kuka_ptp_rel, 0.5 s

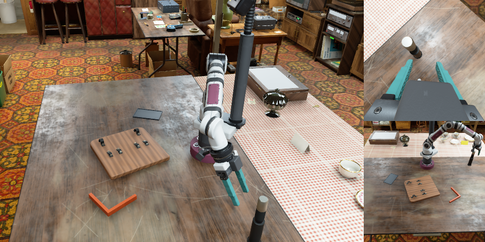R joints -24 35 78 10 72 -94, 413 304 223, -4 46 -89, 99 -7 -8, 52. Camera 1142 506 932, -74 -42 -52, -51 86 3

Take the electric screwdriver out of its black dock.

PTP_REL {A1 -7.45, A2 -0.88, A3 1.98, A4 3.18, A5 -3.68, A6 -6.33}
